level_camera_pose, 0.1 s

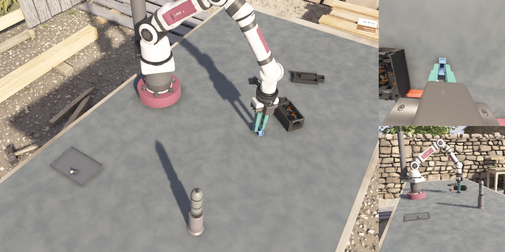R 248 856 795, -1 100 -1, -95 -1 -32, 16. Camera 880, 0 73 68, 100 0 0
R562714449499600499405499468016

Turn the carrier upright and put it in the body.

R562713449499600499405499468000
